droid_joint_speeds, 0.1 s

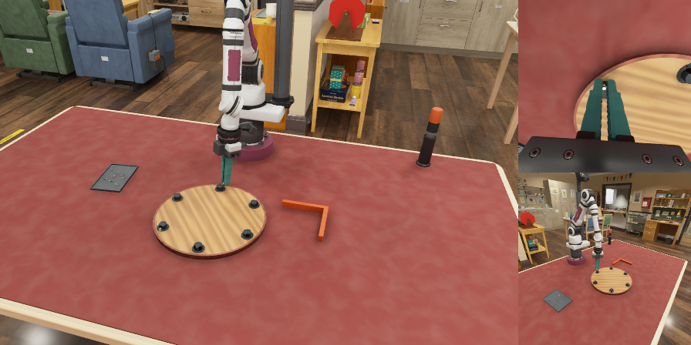R joints -6 26 140 -28 14 67, 265 5 40, 5 -8 -100, 66 75 -3, 6. Camera 1225 368 724, -81 -22 -54, -27 96 1

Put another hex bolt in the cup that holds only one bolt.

[0.00, 0.06, 0.00, -0.10, -0.06, 0.13, 1.00]
